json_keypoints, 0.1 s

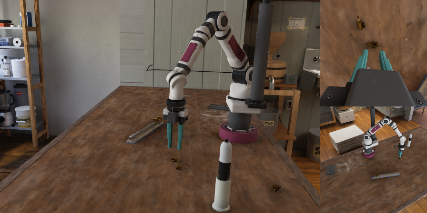R 280 293 60, -1 -1 -100, 95 -31 0, 26. Camera 251 1308 470, 8 -96 -25, -100 -9 2
{"arm": {"points": [281.1, 294.0, 179.6, 258.3, 299.8, 59.7, 302.3, 285.6, 59.6]}}

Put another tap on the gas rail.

{"arm": {"points": [280.7, 295.4, 176.6, 257.3, 294.1, 56.7, 303.5, 293.8, 56.6]}}
